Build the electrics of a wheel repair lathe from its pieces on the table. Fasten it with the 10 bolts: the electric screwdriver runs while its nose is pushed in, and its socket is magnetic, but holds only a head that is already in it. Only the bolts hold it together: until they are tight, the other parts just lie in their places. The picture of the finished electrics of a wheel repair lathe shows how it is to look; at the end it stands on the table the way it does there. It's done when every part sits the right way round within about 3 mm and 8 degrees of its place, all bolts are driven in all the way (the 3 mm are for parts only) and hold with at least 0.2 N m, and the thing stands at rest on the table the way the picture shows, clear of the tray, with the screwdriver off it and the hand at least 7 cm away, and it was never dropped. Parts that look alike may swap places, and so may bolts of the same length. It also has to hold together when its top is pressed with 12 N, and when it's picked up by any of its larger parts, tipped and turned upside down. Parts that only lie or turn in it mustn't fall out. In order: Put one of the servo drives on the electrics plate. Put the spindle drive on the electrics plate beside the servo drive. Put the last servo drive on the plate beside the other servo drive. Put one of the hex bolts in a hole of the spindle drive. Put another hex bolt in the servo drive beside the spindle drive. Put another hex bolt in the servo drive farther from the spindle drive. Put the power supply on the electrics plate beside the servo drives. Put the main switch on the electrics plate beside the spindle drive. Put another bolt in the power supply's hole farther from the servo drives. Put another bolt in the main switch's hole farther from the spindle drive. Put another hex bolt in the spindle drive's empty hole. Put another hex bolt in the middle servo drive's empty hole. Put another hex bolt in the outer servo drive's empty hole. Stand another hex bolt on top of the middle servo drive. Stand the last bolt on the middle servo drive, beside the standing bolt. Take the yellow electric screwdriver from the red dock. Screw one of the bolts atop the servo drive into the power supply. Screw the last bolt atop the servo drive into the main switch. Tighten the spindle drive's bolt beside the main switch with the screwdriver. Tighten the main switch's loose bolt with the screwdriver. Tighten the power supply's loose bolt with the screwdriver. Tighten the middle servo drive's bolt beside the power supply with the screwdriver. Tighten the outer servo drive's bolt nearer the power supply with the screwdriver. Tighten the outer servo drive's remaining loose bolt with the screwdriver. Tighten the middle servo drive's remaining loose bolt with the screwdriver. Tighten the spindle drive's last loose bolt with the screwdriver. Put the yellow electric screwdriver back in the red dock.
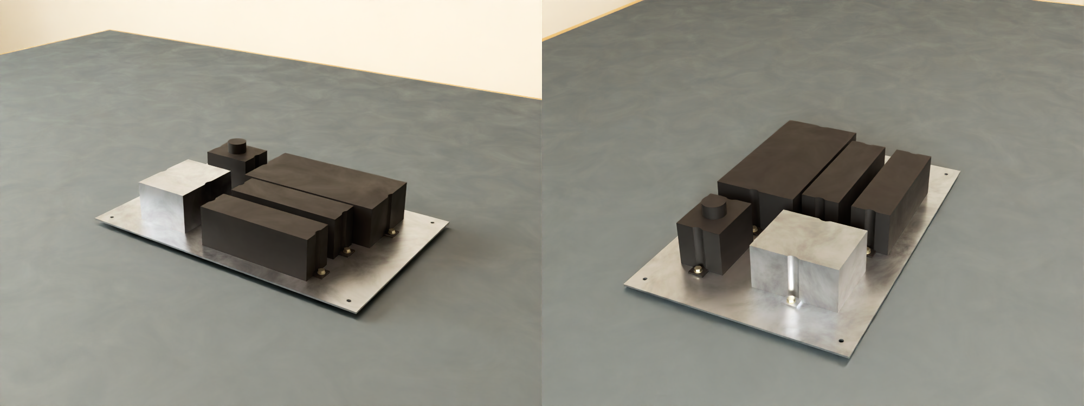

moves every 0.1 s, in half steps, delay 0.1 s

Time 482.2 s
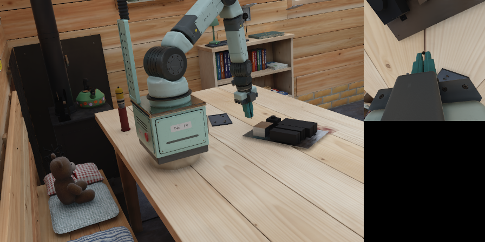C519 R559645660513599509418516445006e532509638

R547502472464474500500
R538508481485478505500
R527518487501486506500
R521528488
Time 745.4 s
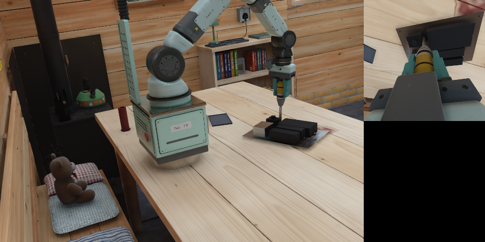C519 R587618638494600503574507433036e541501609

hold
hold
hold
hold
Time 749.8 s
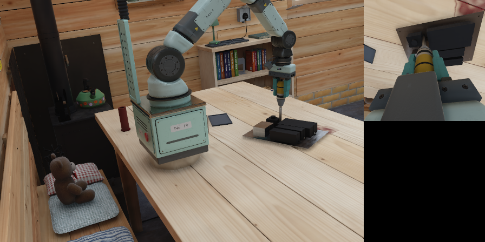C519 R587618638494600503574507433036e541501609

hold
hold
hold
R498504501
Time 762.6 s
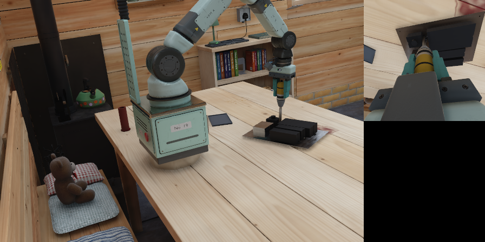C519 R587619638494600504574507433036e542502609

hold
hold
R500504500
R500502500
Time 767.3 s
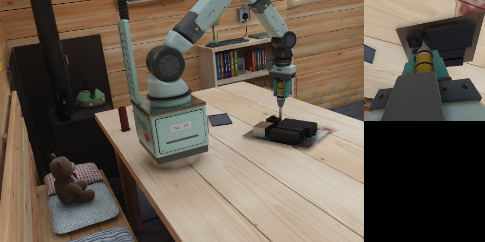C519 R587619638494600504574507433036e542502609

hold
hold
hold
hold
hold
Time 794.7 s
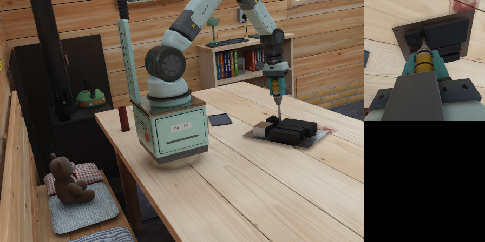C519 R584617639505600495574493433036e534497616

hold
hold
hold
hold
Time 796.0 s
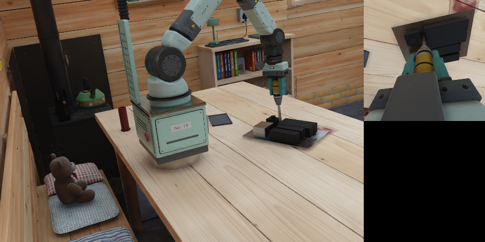C519 R584617638505600495574493433036e534497615

hold
hold
hold
hold
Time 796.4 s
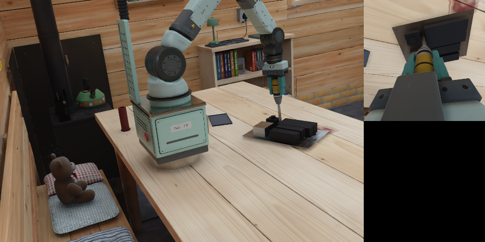C519 R584616639505600495574493433036e534496615

hold
hold
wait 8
R499498498
R497500495
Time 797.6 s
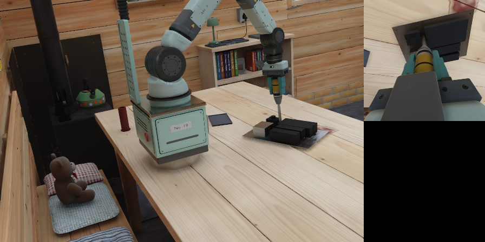C519 R584616639505600495574493433036e534496615

R497504495
R499506498
R498504501
R498500501
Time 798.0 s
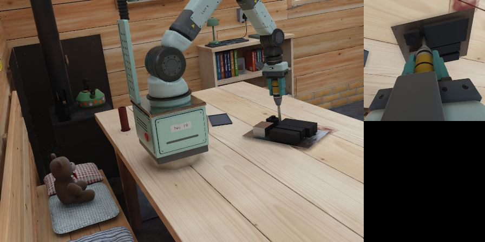C519 R584617638505600495574493433036e534497615

R498502501
R500506500
R500506500
R500506500
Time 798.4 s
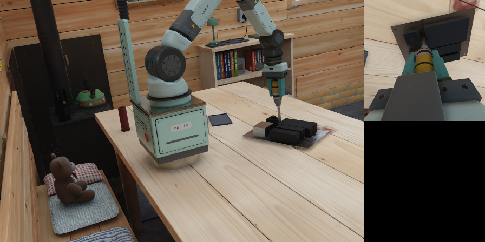C519 R583618638505600494574493433036e534497616

R500508500
hold
hold
hold
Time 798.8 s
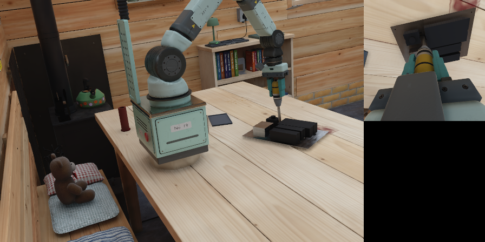C519 R584618638505600494574493433036e535497616

hold
hold
hold
hold
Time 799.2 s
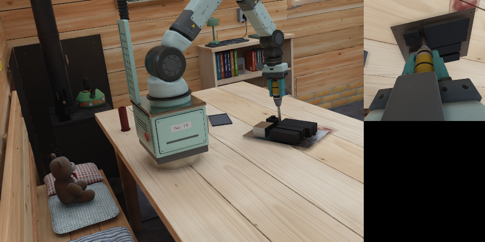C519 R584618638505600494574492433036e535497616

hold
hold
hold
hold
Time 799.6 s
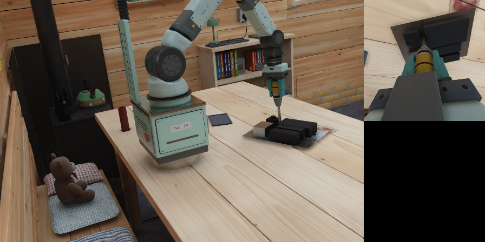C519 R584618638505600494574492433036e535497616

hold
hold
hold
R500506500
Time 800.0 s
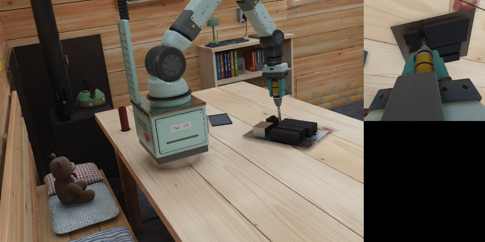C519 R584618638505600494574492433036e535497616

hold
R500506500
hold
R499508498
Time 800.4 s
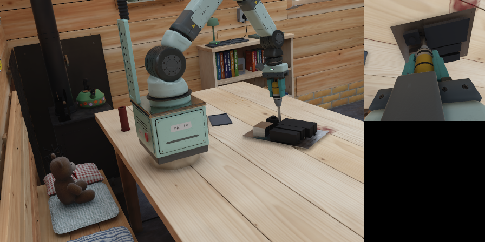C519 R584618638505600494574493433036e535497616

hold
hold
hold
R500506500
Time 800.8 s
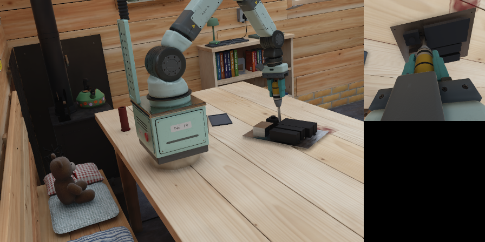C519 R584619638505600495574493433036e535497616

hold
hold
hold
R500508500
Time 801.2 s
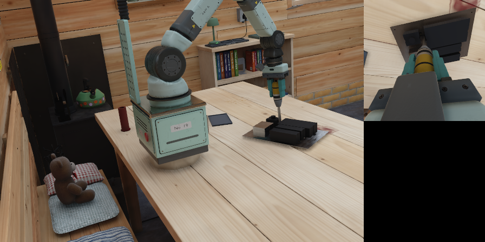C519 R584619638505600494574493433036e535498616

hold
hold
hold
hold
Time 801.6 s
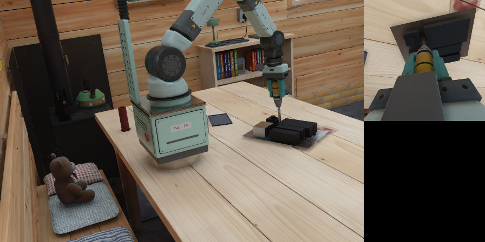C519 R584619638505600494574493433036e535498616

hold
hold
R499508498
hold
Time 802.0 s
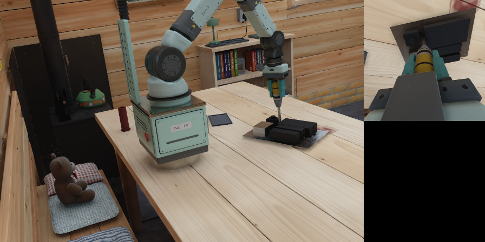C519 R584619638505600494574493433036e535498616

hold
hold
hold
hold
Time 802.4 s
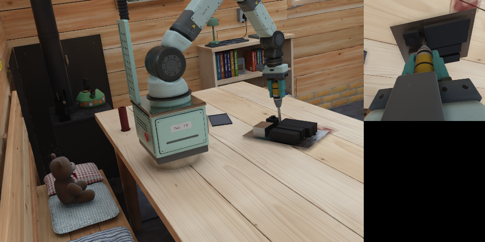C519 R584619638505600495574493434036e535498616

hold
hold
R500508500
hold
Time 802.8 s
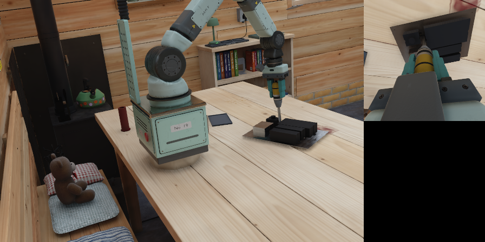C519 R584619638505600495574493433036e535498616

hold
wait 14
R500502500
R500496500
R498494501
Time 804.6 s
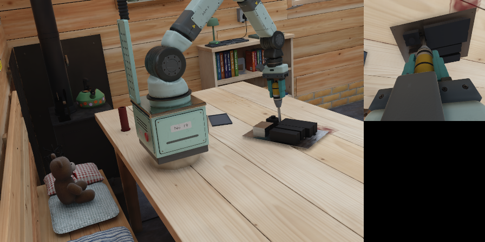C519 R584619638505600494574493433036e535498616

R498492501
R498478501
R498460501
R498454501
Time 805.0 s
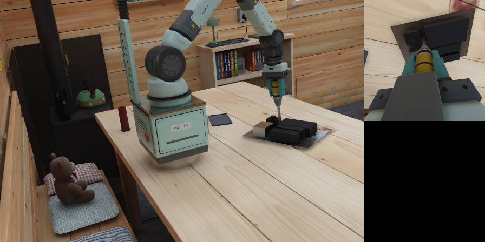C519 R583617638505600495574493433036e534496615

R498456501
R499458503
R497460504
R487456515
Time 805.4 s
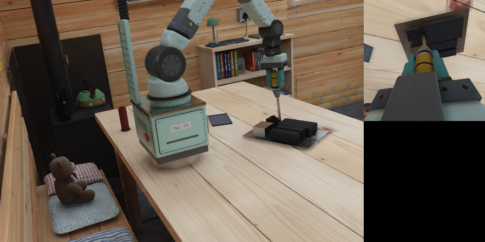C519 R583608638505600495574493433036e529492613

R476450528
R466462539
R459486547
R462510546
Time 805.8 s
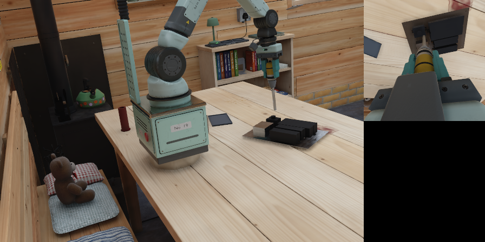C519 R578598644505600495574493433036e523487613

R474526537
R487532522
R495530512
R498520505
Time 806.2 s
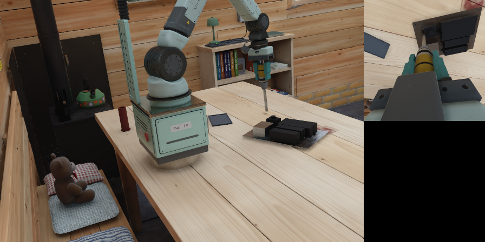C519 R572603652505600495574493433036e522489618

hold
R500500500
hold
hold
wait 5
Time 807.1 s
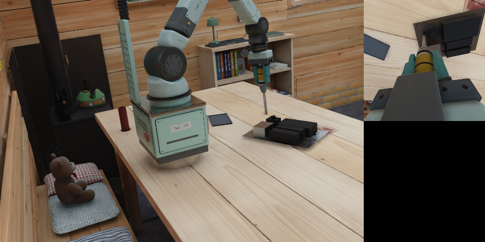C519 R572606652505600495574493433036e523490619

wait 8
R500502500
R503510501
R503522501
R504530498
R503532496
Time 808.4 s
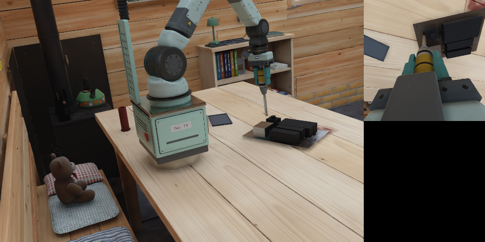C519 R572609652505600495574493433036e525491620

R501532497
R500522500
R501514502
hold
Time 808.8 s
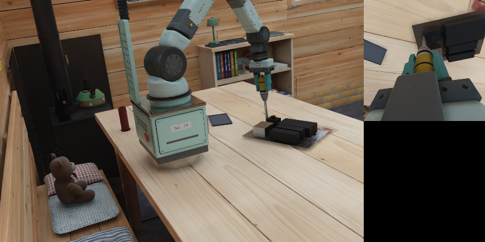C519 R573615652505600495574493433036e528495623

hold
hold
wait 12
R502502499
R501504497
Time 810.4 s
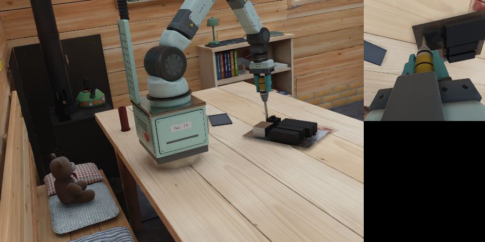C519 R573616652505600495574493433036e528495623

R501504497
R500502500
R500502500
R500502500
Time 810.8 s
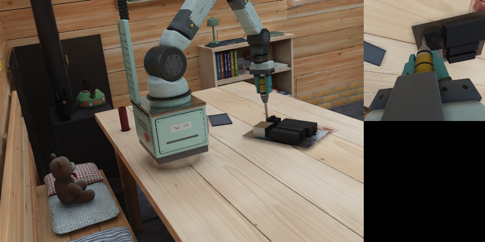C519 R573617652505600495574493433036e529496623

hold
R499502498
hold
R498500496
hold
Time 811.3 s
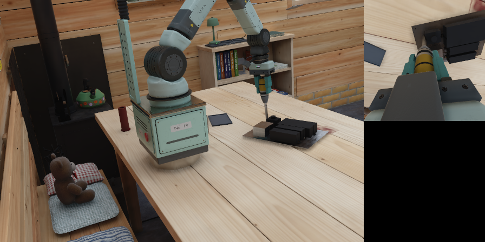C519 R573617652505600495574493433036e529496623

R496500497498500501500
hold
hold
hold
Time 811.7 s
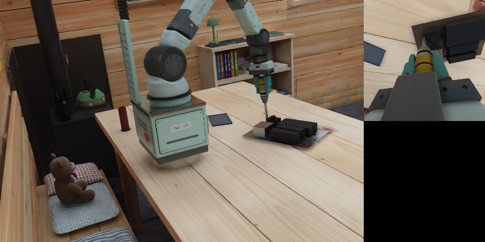C519 R572617651506600495574493433036e528495623

hold
hold
hold
hold
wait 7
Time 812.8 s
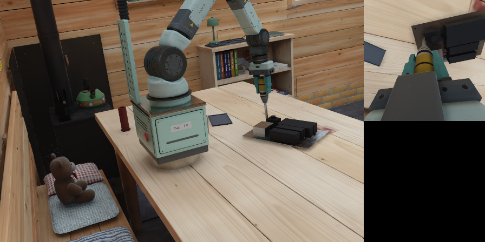C519 R572617651506600495574493433036e528495623

hold
R499504498
R499508498
R501510497
R501512497
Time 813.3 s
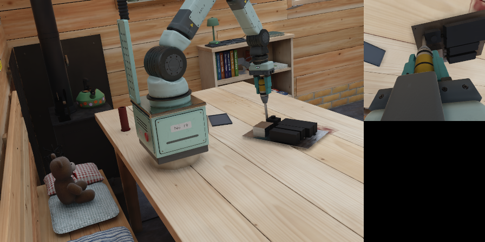C519 R573618651506600495574493433036e529496623

R501512497
R499510498
R499508498
hold
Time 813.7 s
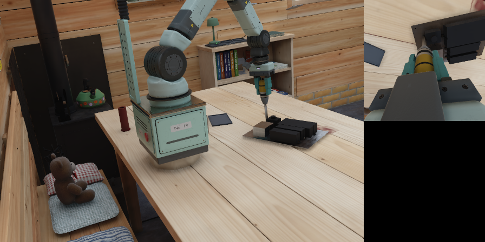C519 R573619651505600495574493433036e529496623

hold
hold
hold
hold
